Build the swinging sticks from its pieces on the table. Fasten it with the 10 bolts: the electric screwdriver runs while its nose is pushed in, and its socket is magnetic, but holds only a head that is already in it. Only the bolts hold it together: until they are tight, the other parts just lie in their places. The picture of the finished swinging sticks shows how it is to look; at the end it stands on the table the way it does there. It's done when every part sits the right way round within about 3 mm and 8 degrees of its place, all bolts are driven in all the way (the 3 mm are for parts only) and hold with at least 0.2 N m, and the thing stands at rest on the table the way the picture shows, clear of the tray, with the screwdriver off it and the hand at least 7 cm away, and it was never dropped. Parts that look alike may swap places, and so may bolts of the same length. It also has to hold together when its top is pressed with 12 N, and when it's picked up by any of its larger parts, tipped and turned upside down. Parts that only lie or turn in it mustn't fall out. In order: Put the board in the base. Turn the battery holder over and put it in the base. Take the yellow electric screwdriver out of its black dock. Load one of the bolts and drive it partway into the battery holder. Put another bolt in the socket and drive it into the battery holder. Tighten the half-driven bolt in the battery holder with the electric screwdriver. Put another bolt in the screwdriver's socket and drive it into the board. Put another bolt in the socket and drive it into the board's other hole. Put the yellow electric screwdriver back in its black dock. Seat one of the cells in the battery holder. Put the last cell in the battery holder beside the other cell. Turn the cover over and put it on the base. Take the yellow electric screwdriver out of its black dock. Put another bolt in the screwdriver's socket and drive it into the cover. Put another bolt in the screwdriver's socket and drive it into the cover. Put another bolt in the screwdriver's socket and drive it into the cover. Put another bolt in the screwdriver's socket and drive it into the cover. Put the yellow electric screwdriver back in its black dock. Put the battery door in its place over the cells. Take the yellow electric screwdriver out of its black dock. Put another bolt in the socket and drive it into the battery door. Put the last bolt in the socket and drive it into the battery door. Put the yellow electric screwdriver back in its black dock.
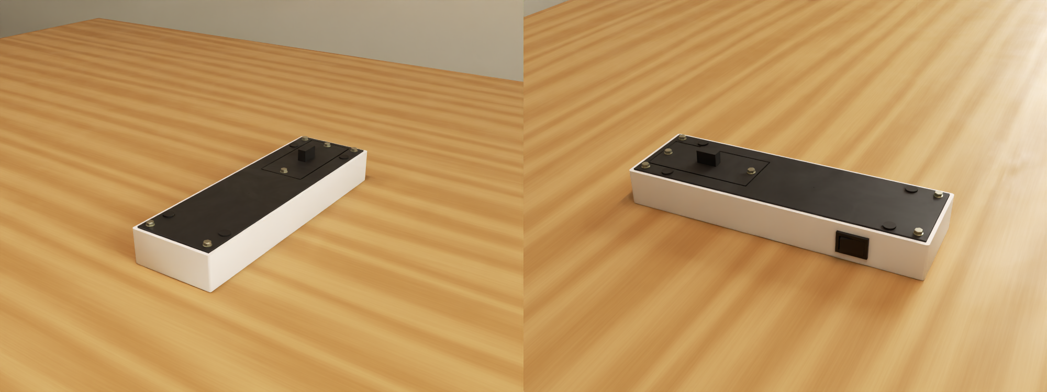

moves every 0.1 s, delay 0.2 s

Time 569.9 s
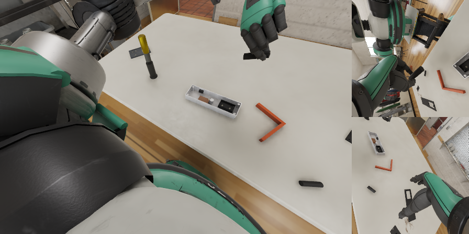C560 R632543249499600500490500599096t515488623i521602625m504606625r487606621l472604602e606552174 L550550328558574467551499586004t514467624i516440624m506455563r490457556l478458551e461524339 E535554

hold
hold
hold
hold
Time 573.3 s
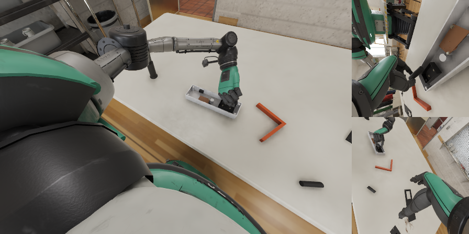C560 R632543249499600500490500599096t515488623i521602625m504606625r487606621l472604602e606552174 L550603328557575467551499586004t514467624i516440624m506455563r490457556l478458551e462545337 E535554

Lt502488496
hold
hold
hold
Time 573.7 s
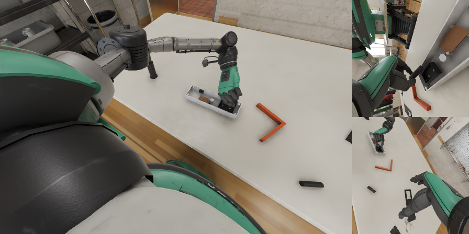C560 R632543249499600500490500599096t515488623i521602625m504606625r487606621l472604602e606552174 L550603328557575467551499586004t516467624i516440624m506455563r490457556l478458551e462545337 E535554

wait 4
Lt500488497
hold
hold
Lt501488496
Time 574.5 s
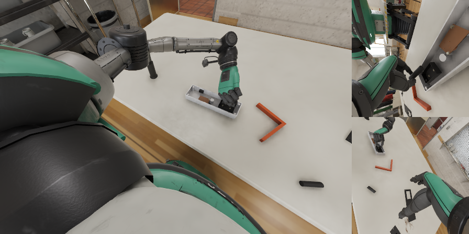C560 R632543249499600500490500599096t515488623i521602625m504606625r487606621l472604602e606552174 L550603328557575467551499586004t515467624i516440624m506455563r490457556l478458551e462545337 E535554

hold
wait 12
Li502511497
hold
hold
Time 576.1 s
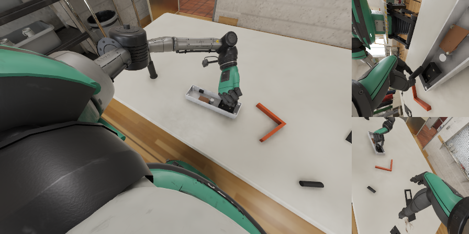C560 R632543249499600500490500599096t515488623i521602625m504606625r487606621l472605602e606552174 L550603328557575467551499586004t515466624i516440624m506455563r490457556l478458551e462545337 E535554

hold
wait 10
Lt502489496
hold
hold
